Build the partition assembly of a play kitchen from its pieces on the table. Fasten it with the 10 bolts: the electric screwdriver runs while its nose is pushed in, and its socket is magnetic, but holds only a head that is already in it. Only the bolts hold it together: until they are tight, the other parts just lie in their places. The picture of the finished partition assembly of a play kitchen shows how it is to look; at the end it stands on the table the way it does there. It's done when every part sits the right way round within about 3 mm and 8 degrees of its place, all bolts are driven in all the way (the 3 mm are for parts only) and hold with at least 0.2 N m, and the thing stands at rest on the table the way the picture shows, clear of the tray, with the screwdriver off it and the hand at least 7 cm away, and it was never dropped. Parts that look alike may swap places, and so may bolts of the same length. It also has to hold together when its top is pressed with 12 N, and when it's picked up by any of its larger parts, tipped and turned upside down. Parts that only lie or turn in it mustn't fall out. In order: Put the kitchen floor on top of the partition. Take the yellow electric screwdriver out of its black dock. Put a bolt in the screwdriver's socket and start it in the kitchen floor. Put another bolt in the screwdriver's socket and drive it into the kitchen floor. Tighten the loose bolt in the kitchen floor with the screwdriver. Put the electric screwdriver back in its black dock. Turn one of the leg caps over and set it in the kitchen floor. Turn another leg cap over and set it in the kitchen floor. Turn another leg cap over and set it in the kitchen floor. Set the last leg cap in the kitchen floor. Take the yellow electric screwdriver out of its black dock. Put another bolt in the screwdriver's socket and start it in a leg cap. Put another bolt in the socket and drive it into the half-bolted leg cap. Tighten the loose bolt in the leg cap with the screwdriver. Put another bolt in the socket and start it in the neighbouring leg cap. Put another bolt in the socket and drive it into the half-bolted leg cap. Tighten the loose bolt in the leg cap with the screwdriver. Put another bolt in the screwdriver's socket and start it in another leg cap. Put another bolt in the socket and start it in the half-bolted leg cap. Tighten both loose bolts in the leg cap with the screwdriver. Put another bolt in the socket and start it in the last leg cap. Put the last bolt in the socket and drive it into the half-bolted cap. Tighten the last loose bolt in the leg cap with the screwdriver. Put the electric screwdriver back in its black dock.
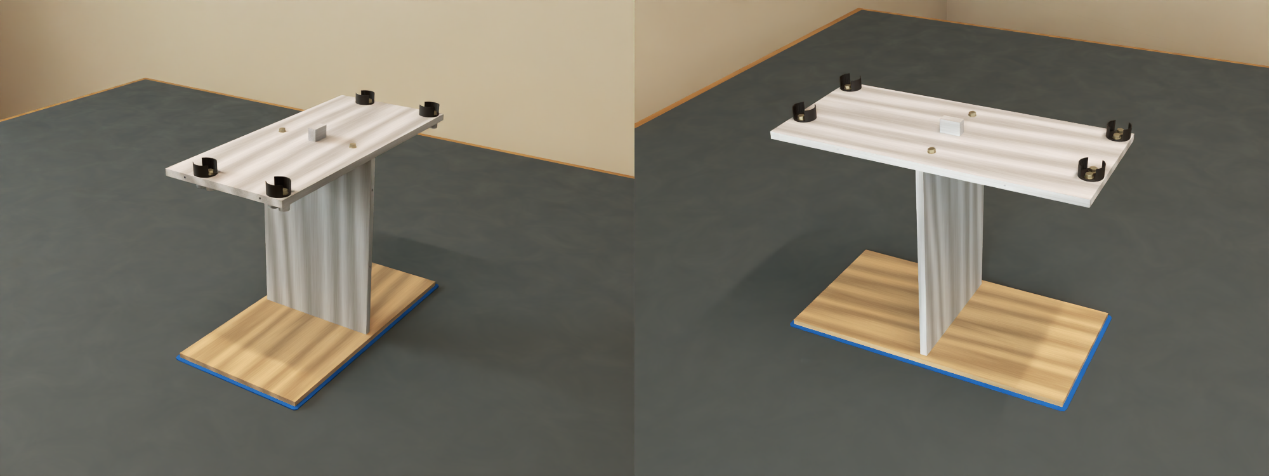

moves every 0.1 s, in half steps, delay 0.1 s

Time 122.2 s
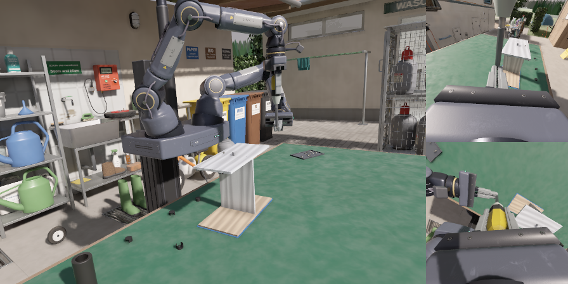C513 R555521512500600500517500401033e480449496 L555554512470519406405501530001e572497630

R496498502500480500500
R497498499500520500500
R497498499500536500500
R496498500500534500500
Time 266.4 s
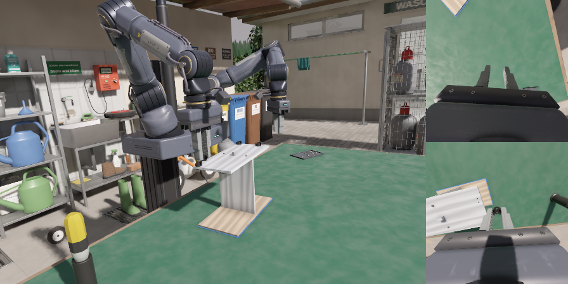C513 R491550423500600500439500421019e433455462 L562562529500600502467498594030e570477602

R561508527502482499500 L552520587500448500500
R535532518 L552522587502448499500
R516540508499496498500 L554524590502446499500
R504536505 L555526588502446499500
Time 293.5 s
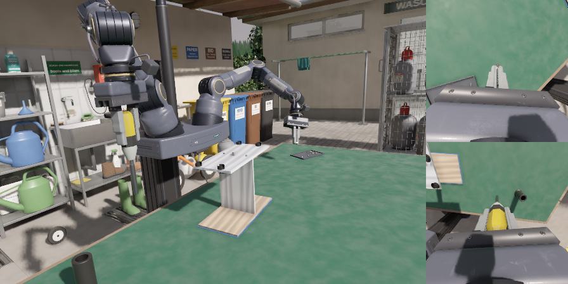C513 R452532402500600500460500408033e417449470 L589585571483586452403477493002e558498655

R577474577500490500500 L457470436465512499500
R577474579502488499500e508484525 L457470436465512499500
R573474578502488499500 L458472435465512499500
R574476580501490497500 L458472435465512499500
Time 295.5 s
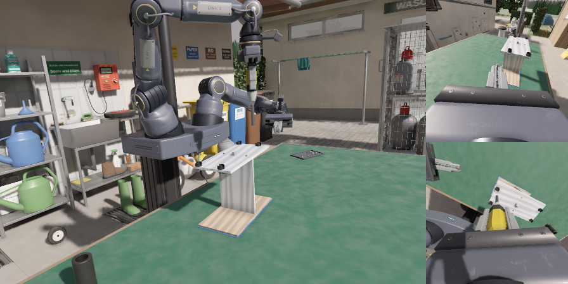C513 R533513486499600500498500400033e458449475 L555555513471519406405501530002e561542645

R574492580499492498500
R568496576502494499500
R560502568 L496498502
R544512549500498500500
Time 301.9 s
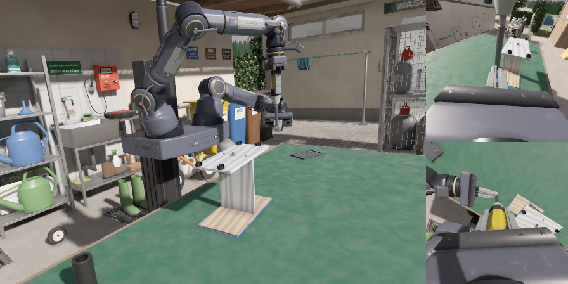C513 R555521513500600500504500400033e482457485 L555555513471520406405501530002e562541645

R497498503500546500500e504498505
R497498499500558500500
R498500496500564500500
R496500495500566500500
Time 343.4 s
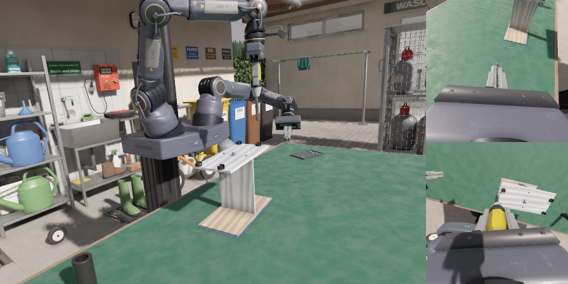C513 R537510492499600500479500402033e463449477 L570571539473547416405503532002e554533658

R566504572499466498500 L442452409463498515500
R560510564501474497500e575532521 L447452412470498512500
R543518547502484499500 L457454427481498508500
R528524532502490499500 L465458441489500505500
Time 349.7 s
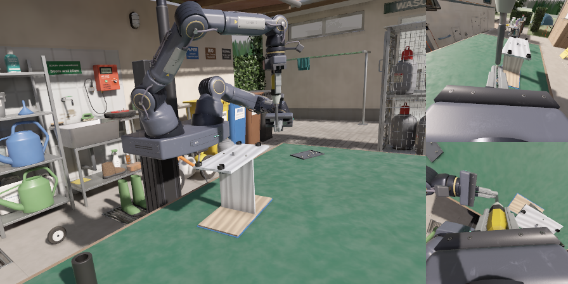C513 R555520512500600500498500400033e482457484 L555555512470520407405500530002e561543644

R498498501500554500500
R499498498500562500500
R497498497499568498500
R494498496499566498500e496492506
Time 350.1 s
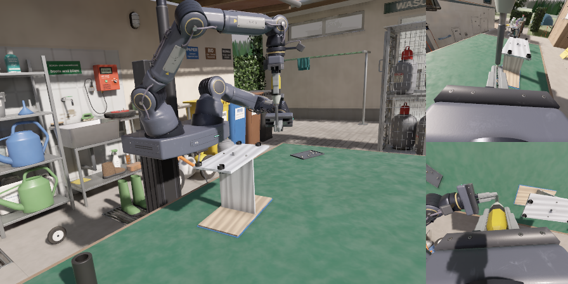C513 R555521512499600500456500410033e481455487 L555555512470520407405500530002e561543644

R493498499499562498500
R494498500500556500500
R497496503500544500500 L498498501
R499496503500530500500
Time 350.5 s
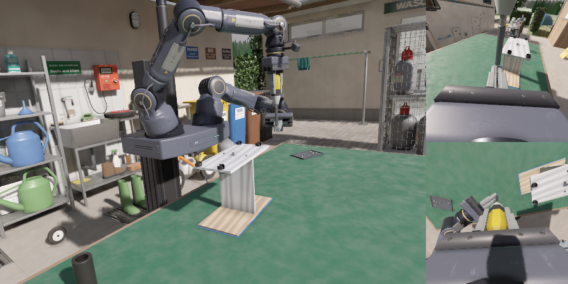C513 R555521512500600500424500435033e480453488 L555555512470520407405500531002e561543644

R498498501500504500500
R497500499500478500500
R496500500500446500500
R496498500500426500500
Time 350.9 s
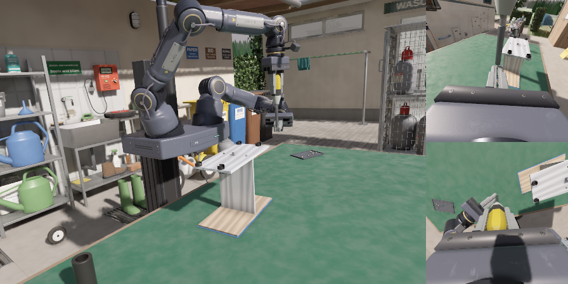C513 R555521512500600500434500425033e481454488 L555555512470520407405500530002e561543644

R497498499500420500500e507518480
R497498499500434500500
R497498499500480500500
R496498500500512500500
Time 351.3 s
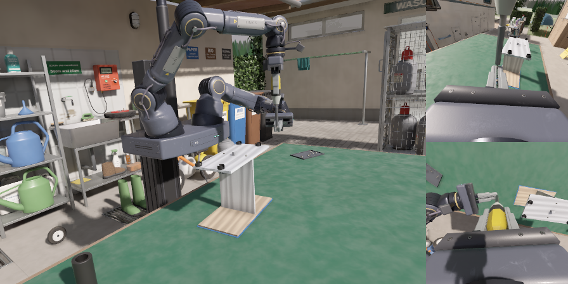C513 R555521512500600500469500405033e482456485 L555555512470520407405500531002e561543644

R496498502500488500500
R496498502500448500500
R498498501500428500500
R497498499502426499500
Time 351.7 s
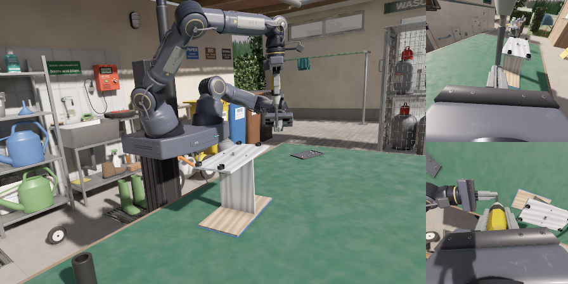C513 R555521512500600500496500400033e482457484 L555555512470520407405500531002e561543644

R496498500502432499500e506518483
R496498500500448500500
R498498501500488500500
R498498501500524500500
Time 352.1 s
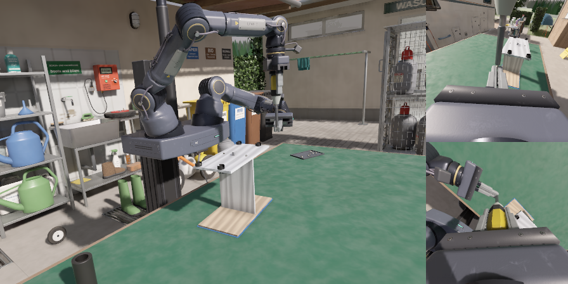C513 R555521512500600500529500404033e483459482 L555555512470520407405500531001e562543644

R496498502500538500500
R496496500500532500500
hold
R497498499502506499500
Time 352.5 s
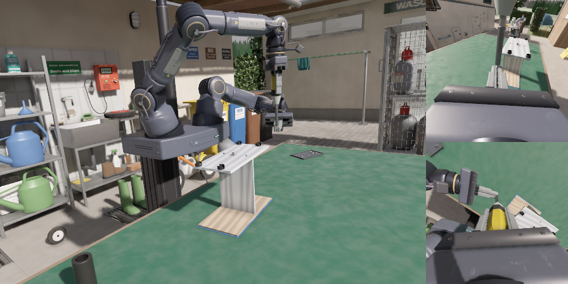C513 R555521512500600500508500400033e482458483 L555555512470520407405500531002e561543644

hold
R496496502
R496496502
hold
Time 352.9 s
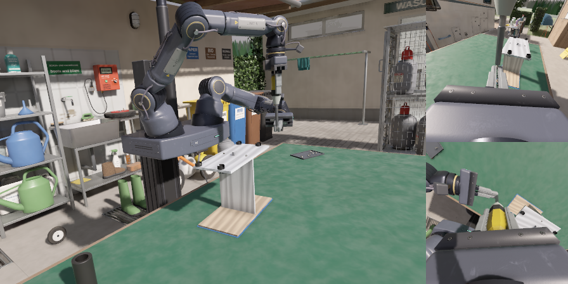C513 R555521512500600500507500400033e482458483 L555555512470520407405500531002e561543644

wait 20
L497498499500500500514
L497498499500500500508
hold
R496498502500500500500
R497496499 L496500502
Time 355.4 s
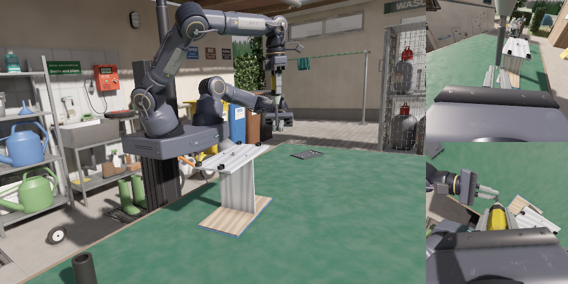C513 R555521512500600501508501400033e482458483 L555555512470520407405500531010e561543644

R497484499 L499504513
R494470496 L506508530
R482462488499502498500 L517512553504500498500
R468464474500506500500 L529518570510498498500
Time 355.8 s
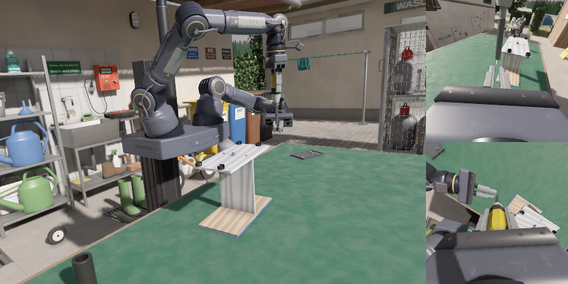C513 R555517512500600500507500400033e481456484 L557556517470520407405500530010e557545649

R450470456500514500500 L541526585519498499500e472458554
R434474438500524500500 L553532593530498501500
R423480428500534500500e418472468 L559534597539496499500
R421486428500538500500 L557534593542496498500
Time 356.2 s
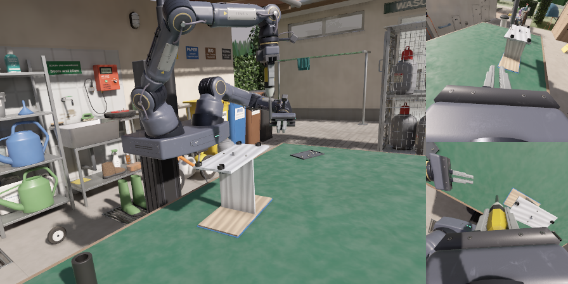C513 R544512502500600500495500400033e466450478 L566562535472535411404496528010e552533660

R419492423500542500500 L561536596547494498500
R419494423501542502500 L560536594547494498500
R416496420501542502500 L561536598546492496500
R415496422500542500500 L561536598543492495500
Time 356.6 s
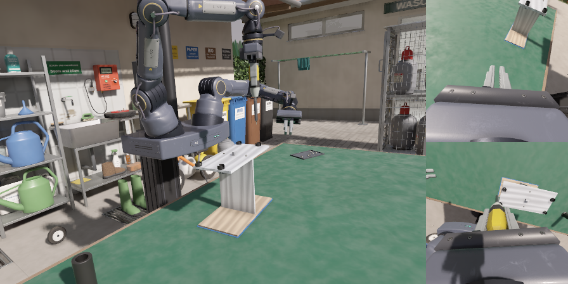C513 R528511486500600500465500406033e448445477 L579570555476562425403489522010e552514663

R419498427498540501500 L561534596543492495500
R420498425498542501500 L563536597545490495490
R425500427500540500500 L564538593543490493500
R424502425500540500500 L562538594543490493500
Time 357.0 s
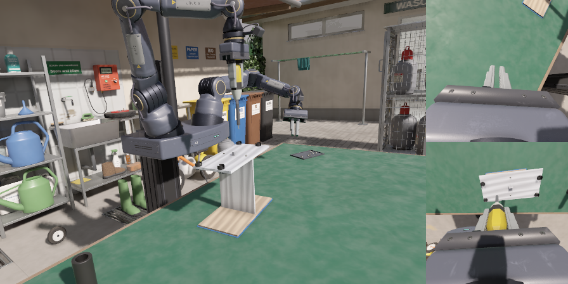C513 R511511470500600500439500421032e433441481 L593578576483583447402487511010e553503661

R423504423501542502500 L563538596544488491500
R421506422500540500500 L563538596544486491500
R422510424498540501500 L566540594543488489500
R422516426498538501500 L566542594543488489500
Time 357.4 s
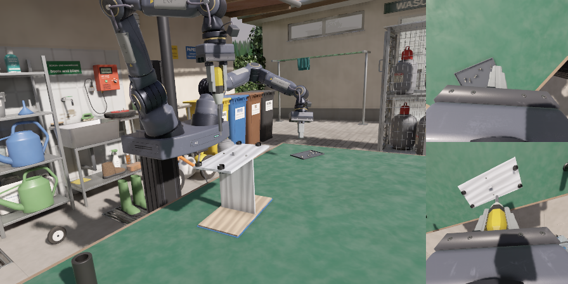C513 R496513454500600500418500442033e424439486 L606586596491596474400490498000e557497655

R432520433500530500500 L562546589537488489500
R439524441500522500500 L555550583530490490500
R461530462498512501500 L538552562519496494500
R479534480498506501500 L524550538509498496500
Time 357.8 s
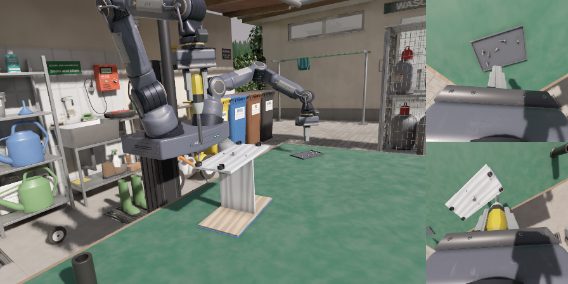C513 R482518440500600500408500460033e422439486 L619596614499600498401498489000e562500651

R491530493 L510540515
R495524498e500506485 L502528504
R498512501
L496504500
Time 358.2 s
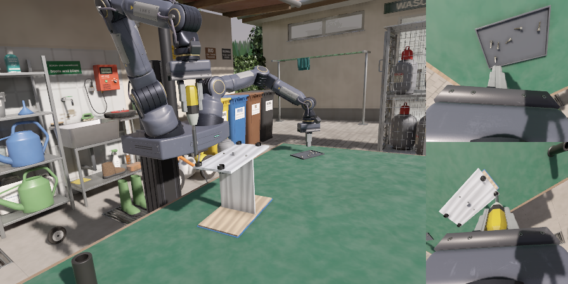C513 R481524439500600499408500462033e422440484 L622604617499600500401499489000e563505650

hold
hold
hold
hold
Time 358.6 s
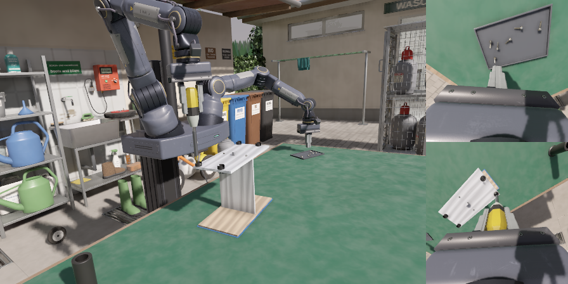C513 R481525439500600499408500462033e422440484 L621604617500600500401500489000e563505650

hold
hold
hold
hold
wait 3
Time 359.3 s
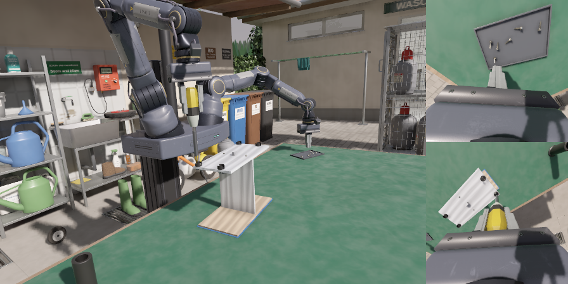C513 R481524439500600499408500462033e422440484 L621604617500600500401500489000e563505650

hold
hold
hold
hold
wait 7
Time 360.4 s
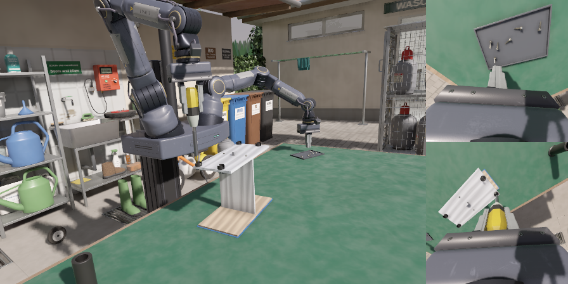C513 R481524439500600499408500462033e422440484 L621604617500600500401500489000e563505650

hold
hold
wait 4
R498502501
R498508501
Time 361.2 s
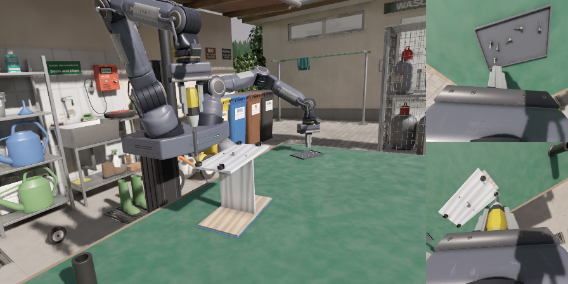C513 R481525439500600499408500462033e422440484 L621604617500600500401500489000e563505650

R496512502
R496512502
R496510502
R496508502
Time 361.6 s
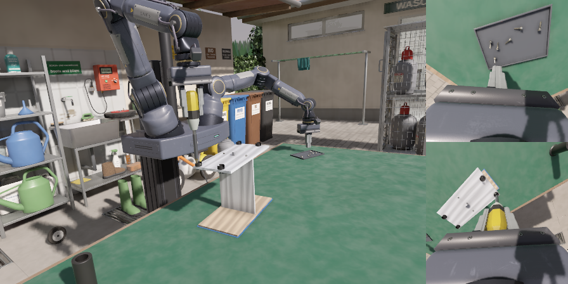C513 R481528439500600499408500462033e422440483 L621604617500600500401500489000e563505650

R496506502
hold
R497500499
hold
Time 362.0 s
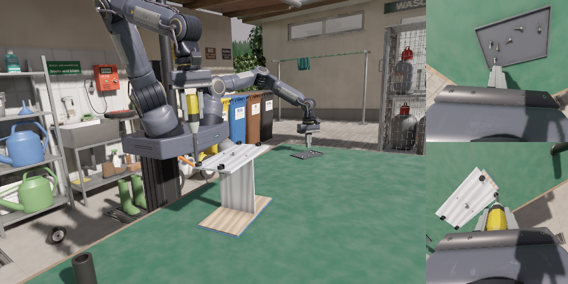C513 R481529439500600499408500462033e423440483 L621604617500600500401500489000e563505650

hold
hold
hold
hold
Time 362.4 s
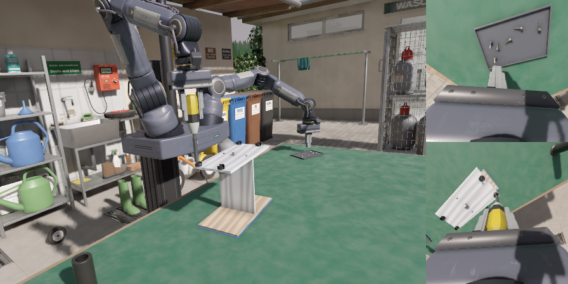C513 R481529439500600499408500462033e423440482 L621604617500600500401500489000e563505650

hold
hold
hold
R498500501
